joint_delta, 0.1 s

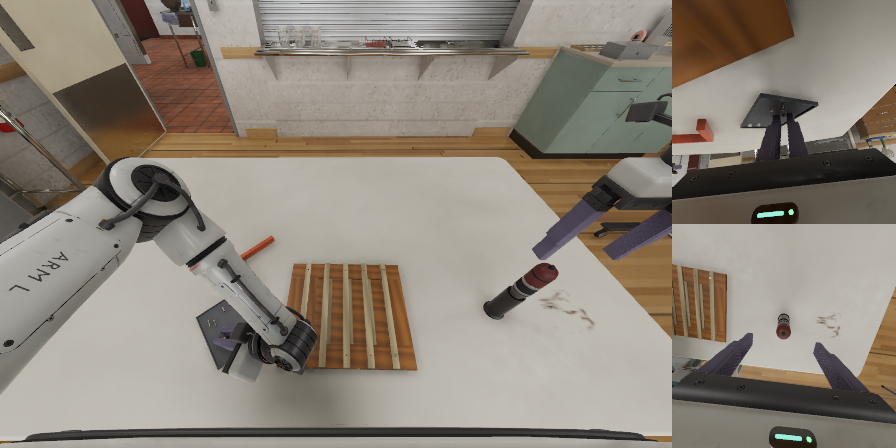R joints 76 81 -58 112 -85 108 -149, 369 -414 275, 0 0 -100, 0 -100 0, 114. L joints 85 2 -143 112 73 -95 14, 304 264 20, 21 76 -62, -96 27 0, 12. Torso joints 381. Base. Head 0 48. Camera 149 0 588, 67 0 -74, 0 -100 0

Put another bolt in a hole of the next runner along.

L499500499499498501500488
